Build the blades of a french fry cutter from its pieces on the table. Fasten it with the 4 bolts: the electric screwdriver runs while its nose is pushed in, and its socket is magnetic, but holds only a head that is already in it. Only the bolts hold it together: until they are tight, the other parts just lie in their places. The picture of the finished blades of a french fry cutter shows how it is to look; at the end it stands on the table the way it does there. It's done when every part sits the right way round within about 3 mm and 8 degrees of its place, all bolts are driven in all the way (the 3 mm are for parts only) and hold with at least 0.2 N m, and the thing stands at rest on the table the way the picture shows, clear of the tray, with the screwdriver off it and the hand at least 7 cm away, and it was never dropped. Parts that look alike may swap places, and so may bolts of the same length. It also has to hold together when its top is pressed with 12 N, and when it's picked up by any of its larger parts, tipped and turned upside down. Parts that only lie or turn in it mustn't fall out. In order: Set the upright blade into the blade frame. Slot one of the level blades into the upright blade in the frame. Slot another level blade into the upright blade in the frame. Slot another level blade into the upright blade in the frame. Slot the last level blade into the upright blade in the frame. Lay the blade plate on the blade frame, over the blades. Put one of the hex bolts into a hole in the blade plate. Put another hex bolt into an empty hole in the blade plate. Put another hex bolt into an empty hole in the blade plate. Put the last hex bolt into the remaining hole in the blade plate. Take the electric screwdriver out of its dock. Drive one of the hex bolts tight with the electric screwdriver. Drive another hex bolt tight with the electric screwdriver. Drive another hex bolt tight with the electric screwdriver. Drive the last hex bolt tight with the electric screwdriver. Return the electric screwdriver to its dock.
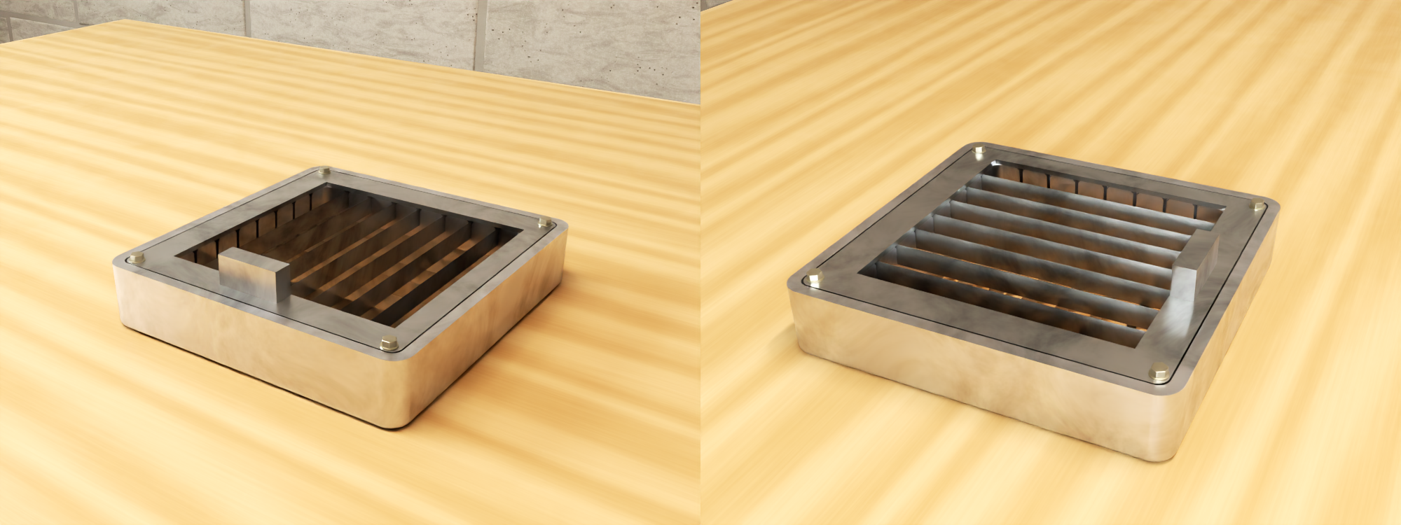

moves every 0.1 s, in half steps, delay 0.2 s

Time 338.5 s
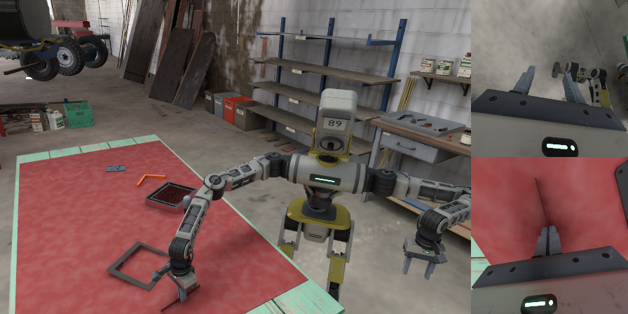C525 R461728445500600500431500572002e484652510 L659698448500600500405500531056e719646488

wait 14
R500500500
hold
hold
R500498500500500500495
hold
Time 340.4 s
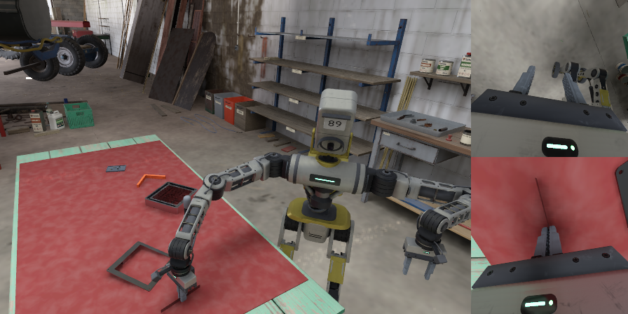C525 R461728445500600500431500572003e483652510 L659698448500600500405500531056e720646488

hold
hold
R500498500
R498484500
R498466500
R498444500
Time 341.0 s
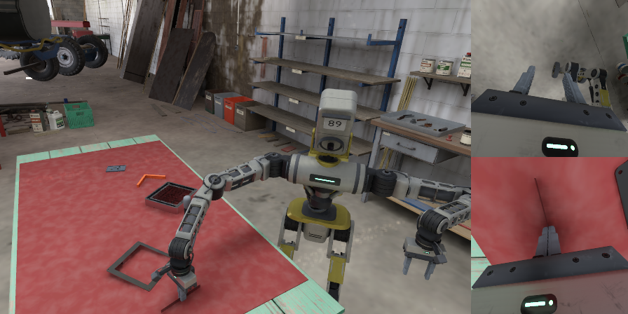C525 R461728445500600500431500572000e483652510 L659698448500600500405500531056e720646488

R500432502
R500440502
R500458500
R500480500
hold
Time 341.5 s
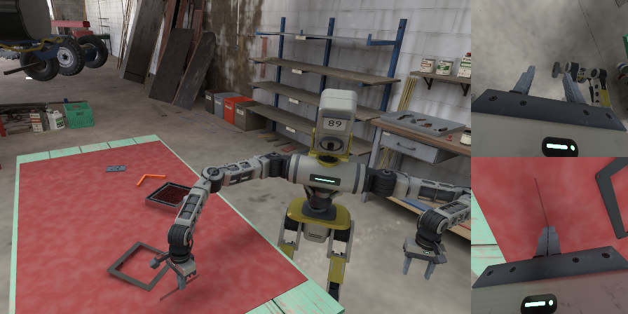C525 R461713445500600500431500572000e481645513 L659698448500600500405500531056e720646488

R500500500
R500500500
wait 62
R497500505500502500500
R488498514500508500500
R477494529500516500500
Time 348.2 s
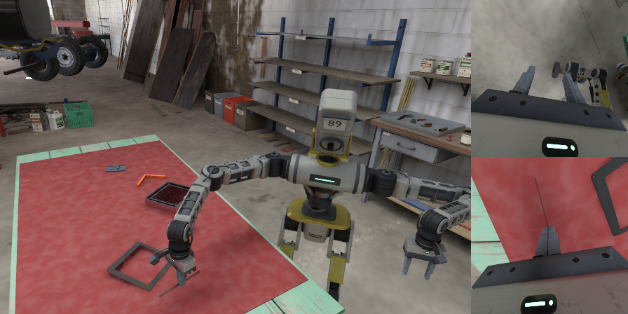C525 R461711445500600500431500572000e481644513 L659698448500600500405500531056e720646488

R465492545500526500500
R456492559500534500500
R450490570500538500500
R445488577500542500500
R443488577500542500500
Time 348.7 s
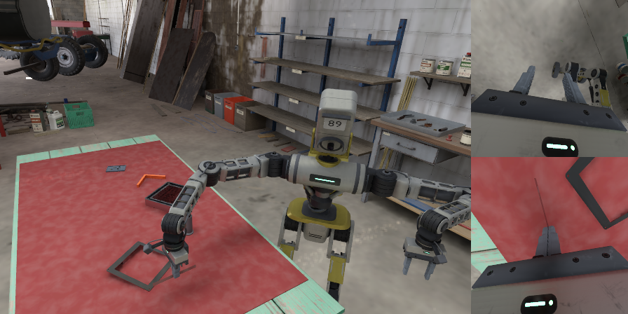C525 R453709455500600500446500584000e477643522 L659698448500600500405500531056e720646488

R443490575500542500500
R442490573500542500500
R443486575500542500500
R443484575500542500500
R443486575500542500500
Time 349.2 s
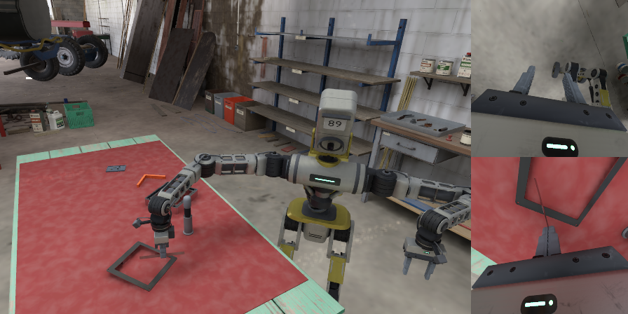C525 R438706475500600500483500598000e472642539 L659698448500600500405500531056e720646488

R443490575500542500500
R447492579502544500500
R452492582502544500500
R456492585500542500500
R461494588500542500500
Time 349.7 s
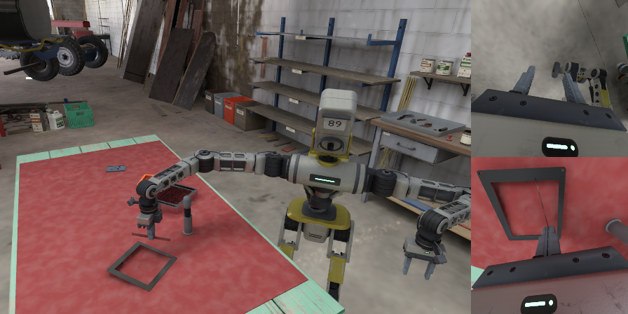C525 R423703497500600500523500597000e471643550 L659698448500600500405500531056e720646488

R467496587500542500500
R475498584500540500500
R480498581500538500500
R483498574500534500500
R482500570500532500500
